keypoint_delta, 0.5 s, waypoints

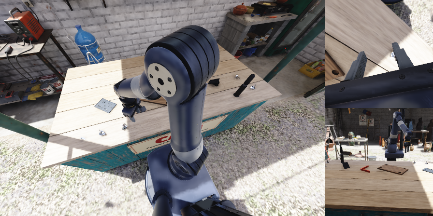R -157 555 327, 1 100 0, -30 0 -95, 54. Base. Camera 1469, 0 82 57, 100 0 0

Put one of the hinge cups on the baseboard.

R395579496480500504514499497
